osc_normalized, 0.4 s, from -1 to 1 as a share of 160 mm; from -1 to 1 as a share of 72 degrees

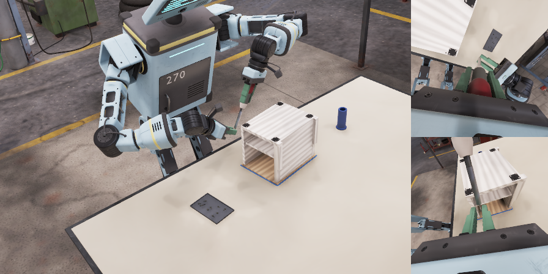R 437 -29 238, -1 83 -56, 100 1 0, 13. L 442 43 350, -1 -47 -88, 35 -83 43, 36. Base. Camera 1652 -916 1272, -69 44 -57, 59 80 -10

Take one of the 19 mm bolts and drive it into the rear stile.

[0.001, -0.025, 0.015, 0.000, 0.000, 0.000, 0.77, -0.004, 0.014, 0.032, 0.000, 0.000, 0.000, 0.53, 0.000, 0.000, 0.000]
